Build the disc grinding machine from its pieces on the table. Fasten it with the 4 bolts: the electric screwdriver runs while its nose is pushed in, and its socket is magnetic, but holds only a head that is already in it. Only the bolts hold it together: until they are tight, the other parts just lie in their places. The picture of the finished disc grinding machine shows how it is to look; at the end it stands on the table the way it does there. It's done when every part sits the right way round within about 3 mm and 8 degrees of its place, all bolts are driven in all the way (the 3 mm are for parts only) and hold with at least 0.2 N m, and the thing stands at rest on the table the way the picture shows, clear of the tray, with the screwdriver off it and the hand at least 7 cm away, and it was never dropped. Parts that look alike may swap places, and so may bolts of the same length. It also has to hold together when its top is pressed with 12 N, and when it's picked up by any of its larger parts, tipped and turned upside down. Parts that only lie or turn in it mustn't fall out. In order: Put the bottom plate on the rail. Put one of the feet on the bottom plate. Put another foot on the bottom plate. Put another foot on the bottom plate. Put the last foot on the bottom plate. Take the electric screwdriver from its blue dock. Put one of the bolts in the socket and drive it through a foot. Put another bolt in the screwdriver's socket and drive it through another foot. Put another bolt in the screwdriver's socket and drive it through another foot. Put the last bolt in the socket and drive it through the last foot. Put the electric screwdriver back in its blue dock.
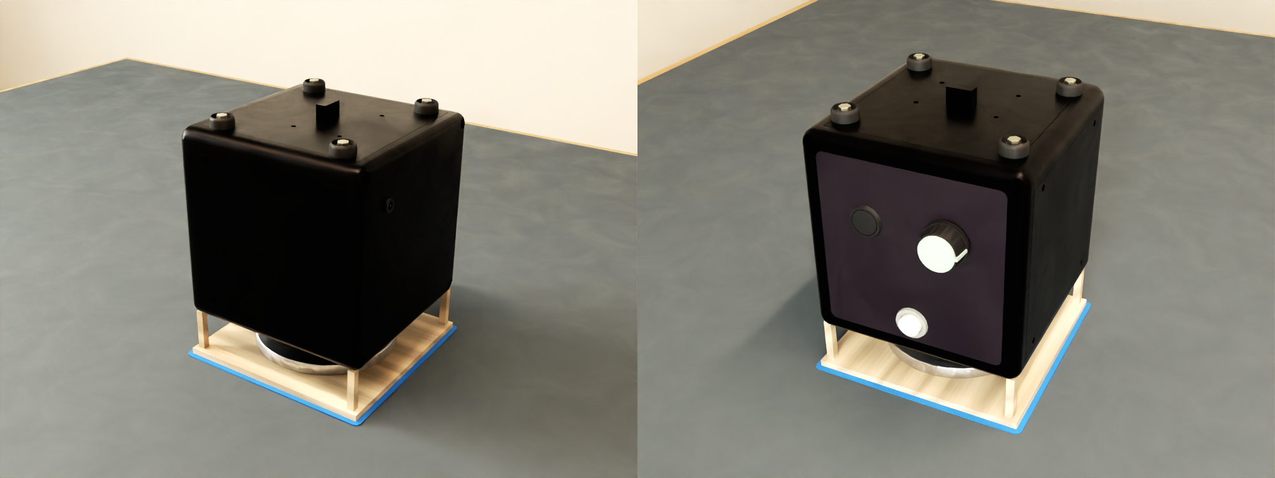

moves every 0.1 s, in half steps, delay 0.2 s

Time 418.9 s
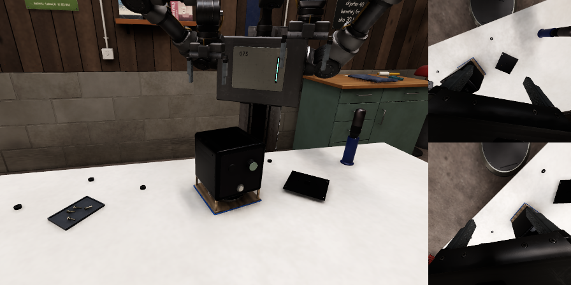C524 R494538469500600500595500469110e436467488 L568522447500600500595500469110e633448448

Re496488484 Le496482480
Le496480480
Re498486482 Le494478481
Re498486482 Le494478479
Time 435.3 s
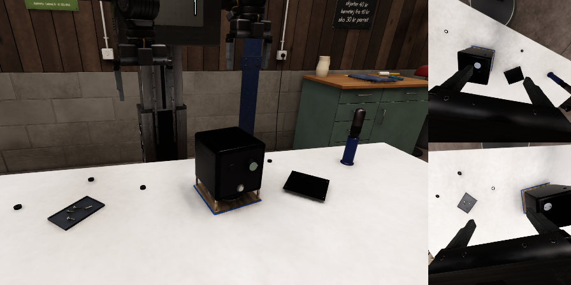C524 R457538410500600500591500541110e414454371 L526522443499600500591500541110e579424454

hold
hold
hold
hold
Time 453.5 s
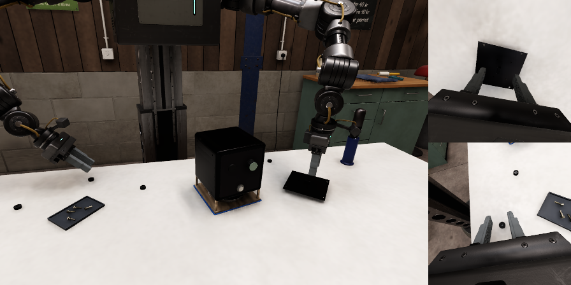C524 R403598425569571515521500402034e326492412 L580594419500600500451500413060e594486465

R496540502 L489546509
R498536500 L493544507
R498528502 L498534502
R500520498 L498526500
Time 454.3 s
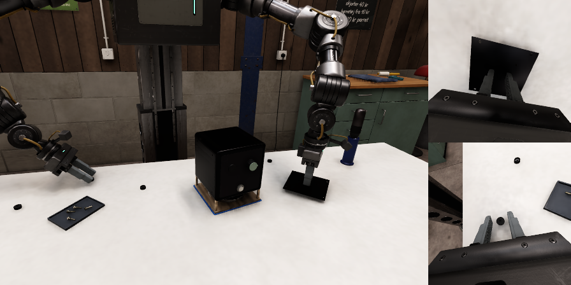C524 R402608425569570515521500402034e330500412 L578607421500600500451500413026e590495464

R500500500502500500466 L500500502500502500474
hold
R500500500500500500500 L500500500
hold
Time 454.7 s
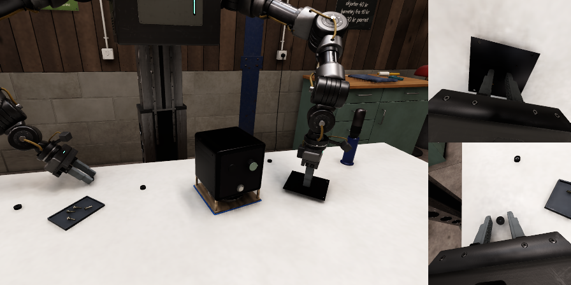C524 R402609425569570515521500402031e330500412 L578607421500600500451500413026e590495464

hold
hold
hold
hold
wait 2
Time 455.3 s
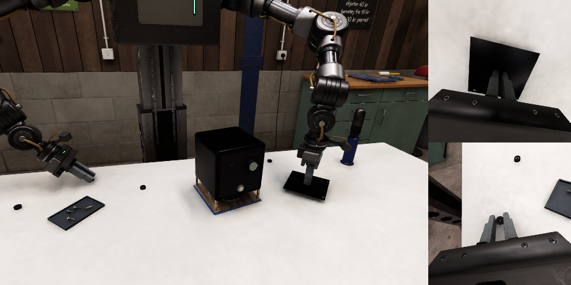C524 R402609425569570515521500402017e330500412 L578607421500600500450500413007e589495464

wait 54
L500486500
L500470500e514474501
L500450502500504498500
L498434504500514498500
L494414505500536500500
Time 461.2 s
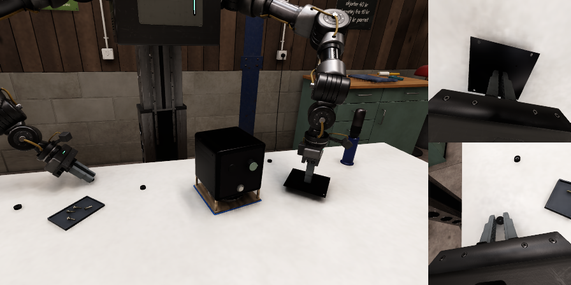C524 R402609425569570515521500402017e330501412 L578604421500600500450500413007e591493464

R500500500 L493398507500560500500
L482390504502572498500
L472388499502574498500
L455392495502570498500e498416482
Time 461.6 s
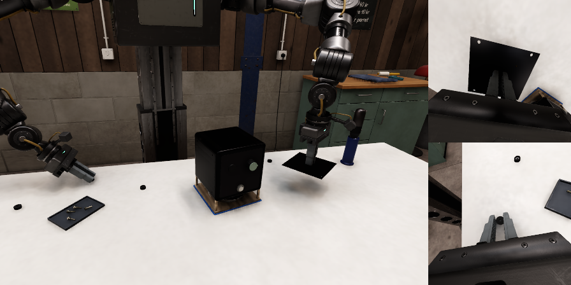C524 R402609425569570515521500402017e330501412 L577587422501600499428500430007e596482466

L445396490502568498500
L432402485502568498500
L425412480502568498500
L414420471502570498500
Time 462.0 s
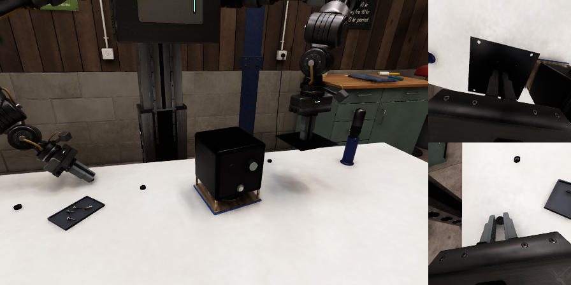C524 R402609425569570515521500402017e331500412 L568566420503600498405502470007e597466464

L408434465504572498500
L400450462504574496500e428456427
L395466459504576496500
L393484455502578496500
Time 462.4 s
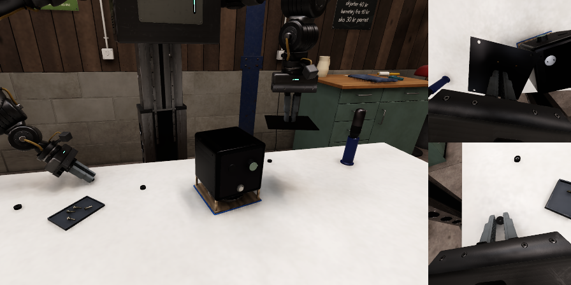C524 R402609425569570515521500402017e331500412 L552552415504600498402504518007e590455454

L396500451502578498500
L402516446502580498500
L410526443504582498500e397508438
L429530453504568496500
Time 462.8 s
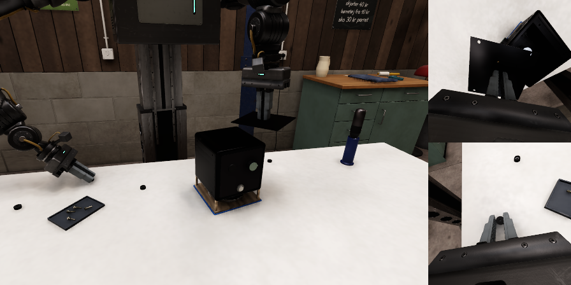C524 R402609425569570515521500402017e331500412 L531549406505600497424506565007e573451440

L452528469502544498500
L477518488500522500500
L494508497
hold
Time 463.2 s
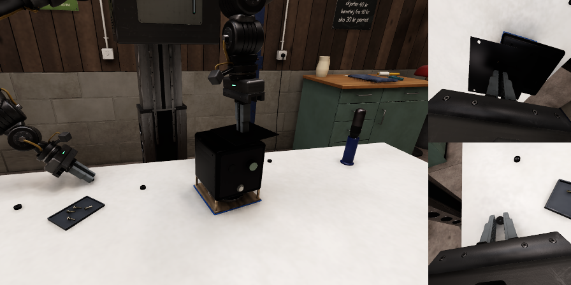C524 R402609425570570515521500402017e331500412 L519555398507600498455505589007e556453430

hold
L500498500
hold
hold
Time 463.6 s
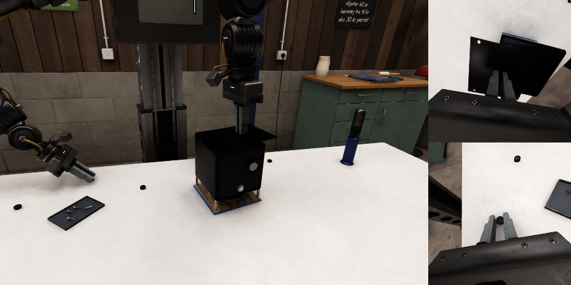C524 R402609425569571515521500402017e331500412 L518556397506600497457505590007e556454430

hold
hold
hold
hold
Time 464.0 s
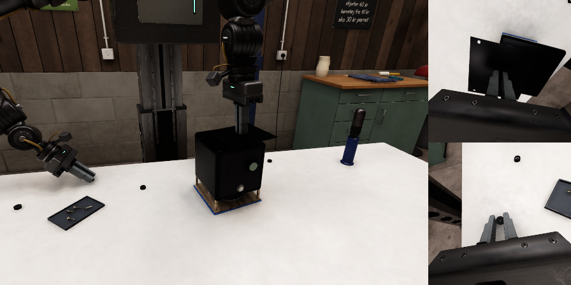C524 R402609425569570515521500402017e331500412 L518556397506600497457505590007e556453430

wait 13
L497500508
L492502519
L486506536
L481510548
L477514553
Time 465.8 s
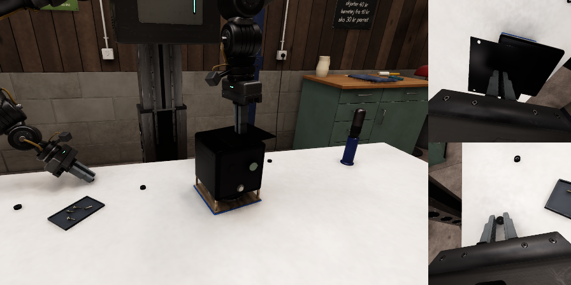C524 R402609425569570515521500402017e331500412 L518556399506600497457505590007e556454430

L479514548
L485516534
L492518519
L496518504
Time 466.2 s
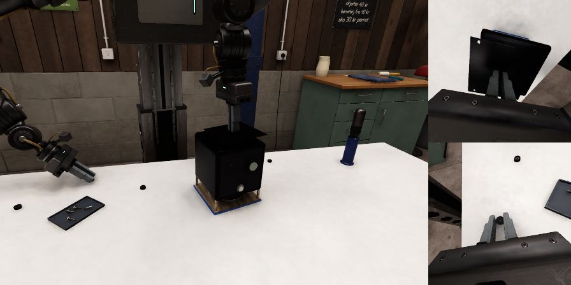C524 R402609425569570515521500402017e331500412 L514558408506600497457506590007e556456430

L500512500
L500508500
L500506502
L500504502
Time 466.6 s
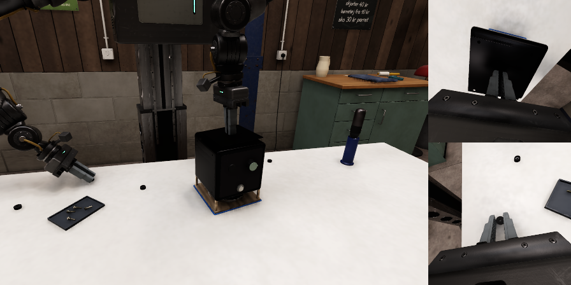C524 R402609425569570515521500402017e331500412 L513561410506600497457505590007e556458430

L500502500500500498500
hold
L496500500
L494500503
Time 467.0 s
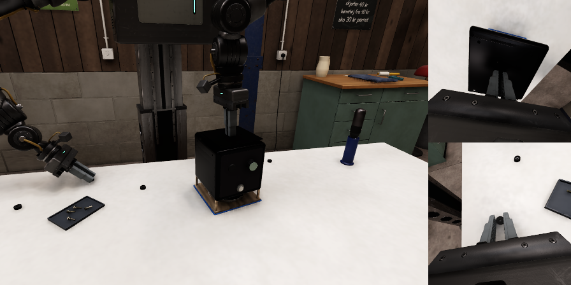C524 R402609425569570515521500402017e331500412 L513562410506600497457505590007e556459430

L492500503
L492502503
L492500503
L494502503500500500500
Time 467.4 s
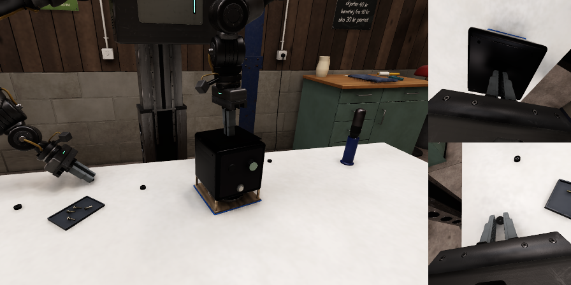C524 R402609425569570515521500402017e331500412 L512562411507600497457505590007e555459429

L494504503500500504500
L494506503503500506500
L494508503503500508500
L494508503503500508500
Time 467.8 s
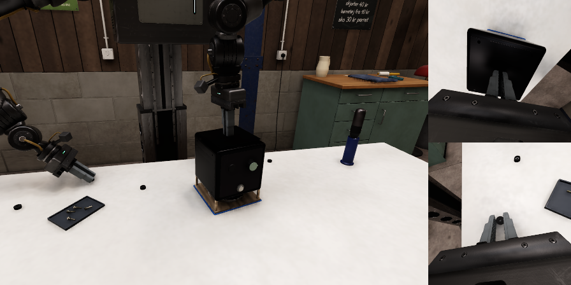C524 R402609425569570515521500402017e331500412 L511562411506600497457505590007e555459429

L494508503503500508500
L496506502
L500504500
L502502500500500502500
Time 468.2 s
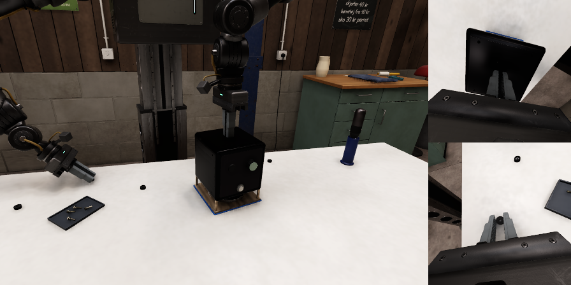C524 R402609425569571515521500402017e331500412 L511563411502600498457502590007e557461430

hold
L504500498
L506500497
L506500497
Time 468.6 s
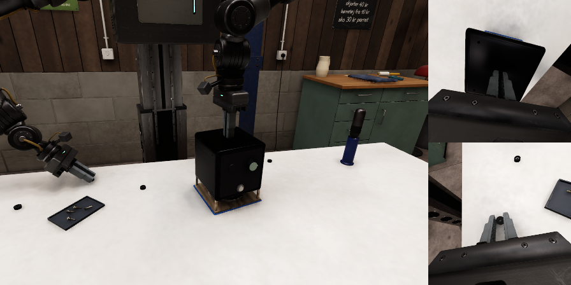C524 R402609425569570515521500402017e331500412 L511564411501600500457501590007e558461430

hold
hold
hold
hold
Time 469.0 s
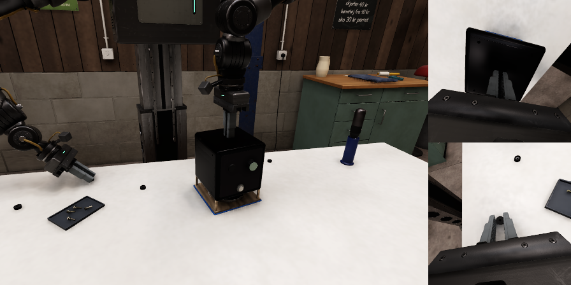C524 R402609425569570515521500402017e331500412 L511564411500600500457500590007e559461431

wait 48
L502500500
L498500500500500500523
hold
hold
hold
hold
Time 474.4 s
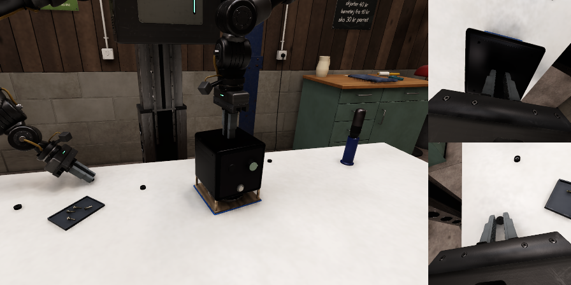C524 R402609425569570515521500402017e331500412 L511564411500600500457500590026e558461431

hold
R502494500 L502496500
R502480498 L502482500
R506466495504506498500 L500466500498500500504
R509460493513518491500 L496454500494498505500
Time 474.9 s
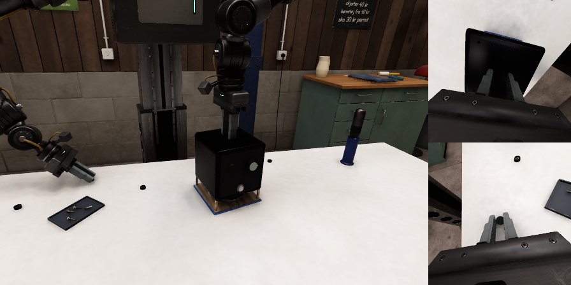C524 R402609425569570515521500402017e331500412 L511563411500600500457500590030e558461431

R519458490526530483500 L490452499487496511500
R527456485537542474500 L482458498478492524500
R538450476547550469500 L473462495471488533500
R545446473555550466500 L467466491466488540500e582516550
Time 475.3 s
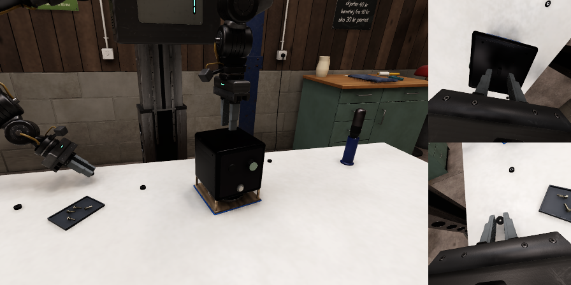C524 R404602424574566513511508401017e328497413 L510556410497600496455502590034e562456432

R553442468557546464500e503522512 L459466490466488542500
R557440466558542462500 L451470489466488542500
R564440463562540459500 L444474488466488544500
R568434459562534459500 L442472482466488544500
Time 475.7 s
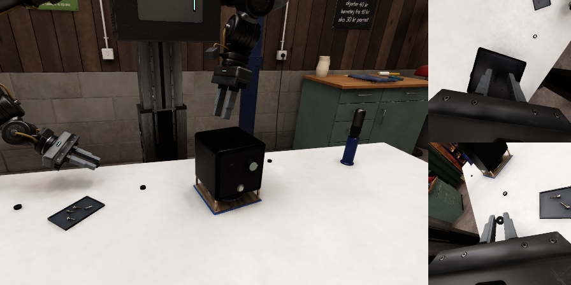C524 R412591419589545506486541410017e328499416 L504548409475593475447509585034e576458441

R572436458564528459500 L442480484469490546500
R578434458566524457500 L440482482469490546500
R580434459568520455500 L442486480469492548500e521628566
R578436458565516453500 L443490478471492547500
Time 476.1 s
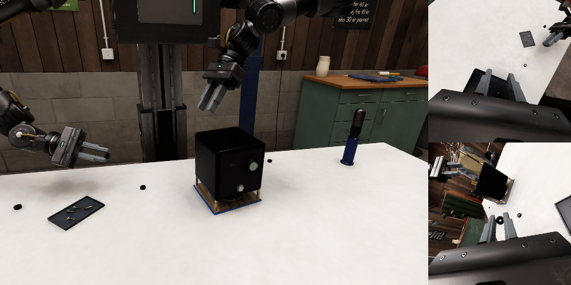C524 R425579411598519497483578440017e330506418 L493544406454575453438510578034e586473451

R578438458565510451500 L445496478471494547500
R578442458565506451500 L452498479471494545500
R580444461565500449500 L460502480474494541500
R577446464563496449500 L470502481481496528500
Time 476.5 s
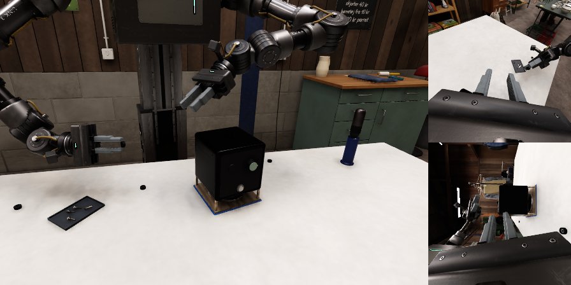C524 R441567403599491489507598480017e337517421 L482541402438548439432505573034e587497463

R573448464561492447500 L478504484490498515500
R567452469561486447500
R560458474559482446500 L494502497498500502500
R554462478555480446500
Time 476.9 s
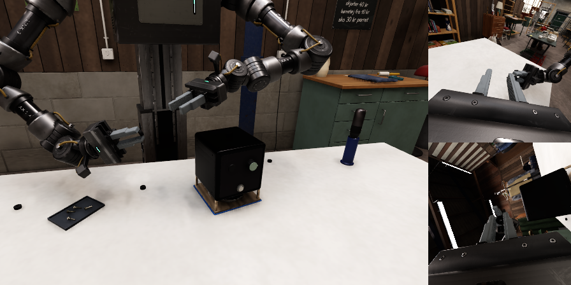C524 R456556396592464482539589522017e349532426 L476541398432527432429500571034e582513469

R546466483543480453500
R537472486527486469500
R525480489514492484500e534510498
R511490493
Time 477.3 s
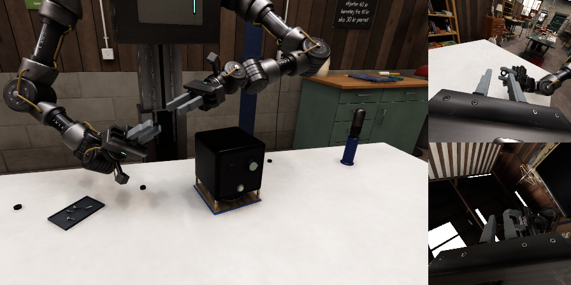C524 R466549391578442476560557556017e366545434 L475541398432526432429500571034e581514469

R504496498
hold
hold
hold
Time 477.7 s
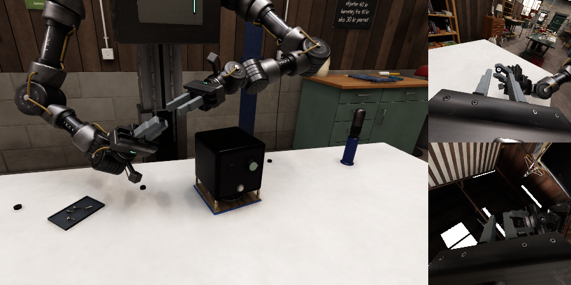C524 R470546390575438475561549562017e371546434 L475542398432526432429500571034e581514470

hold
hold
L500500500
hold
hold
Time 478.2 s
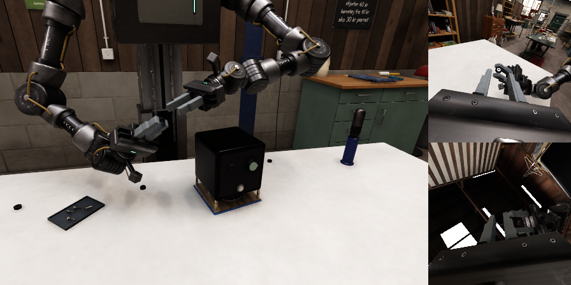C524 R470546390575438475561549562017e371546434 L475542398432526432429500571034e581514470

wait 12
L493502495
L484504484
L475508474
L471508469
L471508473
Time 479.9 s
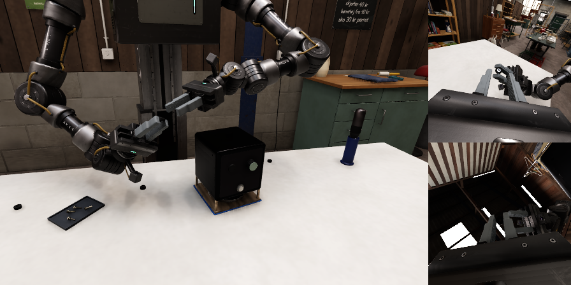C524 R470546390575438475561549562017e371546434 L474542397432526432429500571034e580514468

L476506478
L487504487
hold
L500500498
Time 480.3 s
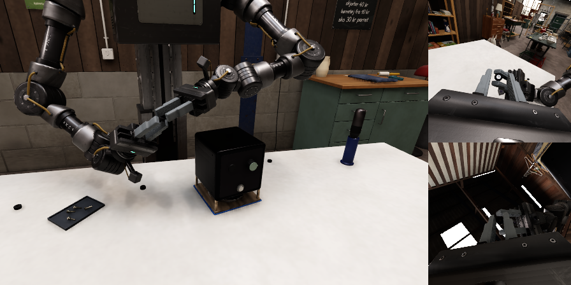C524 R470546390575438475561549562017e371546434 L469544391432526432429500571034e574516464

L500500500500500500466
hold
L500500500
hold
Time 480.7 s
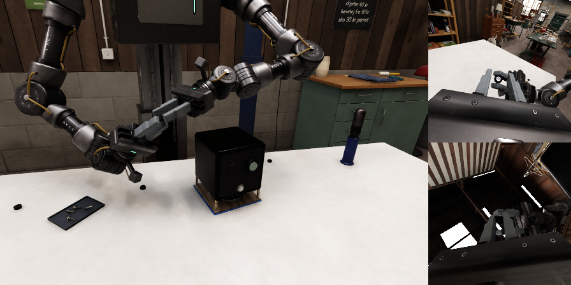C524 R470546390575438475561549562017e371546434 L468544390432526432429500571032e574516463

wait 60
R500500500500500500515
R500500500500500500513
hold
hold
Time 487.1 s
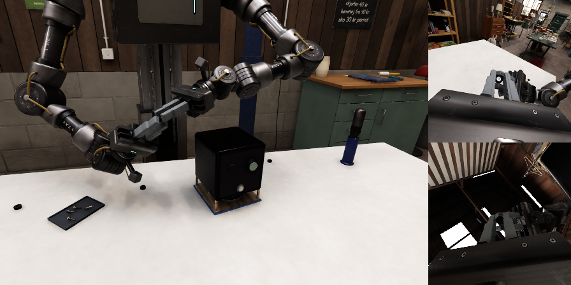C524 R470546390575438475561549562017e371546434 L468544390432526432429500571017e574516463

hold
hold
R494504503 L507498505
R483514506 L518494516
R471522507497504506504 L536492534505500493500
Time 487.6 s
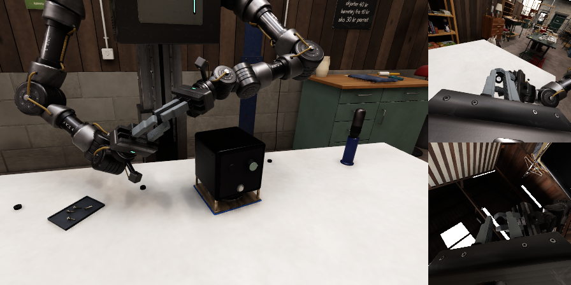C524 R470546390575438475561549562030e371546434 L468544390432526432429500571017e574516463

R461526508489508513500 L556492558516502482500e562442514
R450526505477512527500 L570500575525504471500
R440530500462516540500 L577514582533504466500
R427532498451520549500 L574534577536506462500
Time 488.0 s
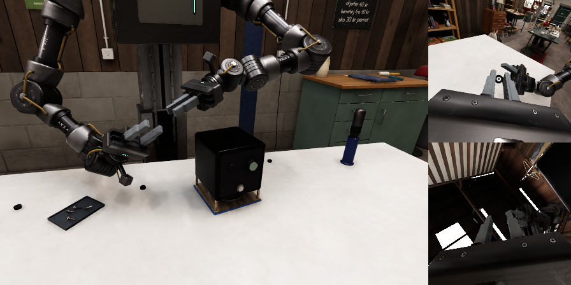C524 R464550391577441475560555557034e367545435 L476542398434535434430501571017e580512466

R419532496447518552500 L563552566538506462500
R411534497445514550500 L547558547531504467500e504428461
R405536496443510550500 L527552527522502478500
R401540496441506548500 L513536513511502487500
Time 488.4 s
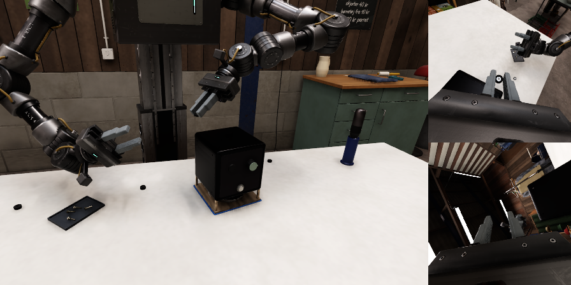C524 R450556391590462480543586528034e351534428 L489549412443563447432500573017e591495465

R397540495441502548500
R399540495442498544500
R397540497442494544500 L500500500
R397542497442490542500
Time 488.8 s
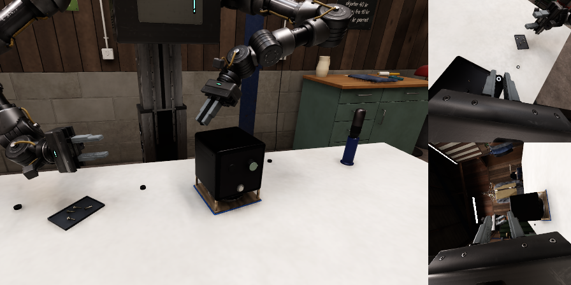C524 R430564390598486487512599489034e337517421 L492555415448571452433501574017e590490461

R397544495440488543500
R399546497442482540500
R397548497440478541500
R401548496442474538500
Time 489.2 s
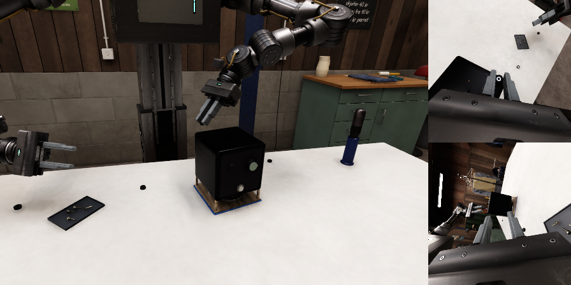C524 R410573389599511494488587451034e329503418 L492555415448571452433501574017e590490461

R403550496440470539500
R409550497442466538500
R415548499443462536500
R424548500445458536500
